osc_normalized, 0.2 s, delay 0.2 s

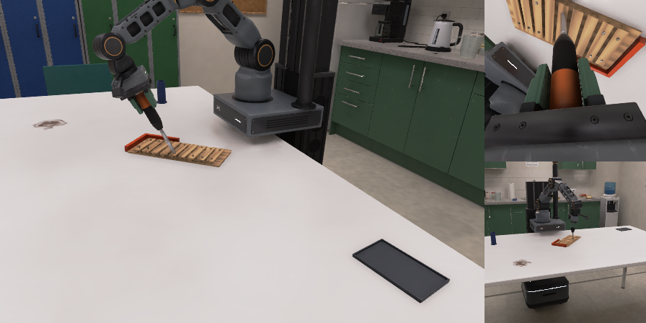R 498 149 170, -46 3 -89, 83 -33 -44, 33. Base. Camera 726 1208 469, -42 -81 -41, -89 45 3

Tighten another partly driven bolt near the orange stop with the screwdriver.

[0.000, 0.003, 0.038, 0.000, 0.000, 0.000, 1.00, 0.000, 0.000, 0.000]
